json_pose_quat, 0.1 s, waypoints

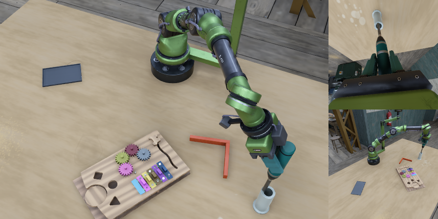R 423 459 256, -6 53 -85, -100 -5 5, 36. Camera 936 397 993, -57 -26 -78, -42 91 0
{"arm": {"position": [0.423, 0.459, 0.256], "rotation": [0.173, -0.691, 0.668, 0.214], "gripper": 0.036}}

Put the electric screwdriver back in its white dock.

{"arm": {"position": [0.422, 0.467, 0.201], "rotation": [0.180, -0.698, 0.658, 0.217], "gripper": 0.000}}
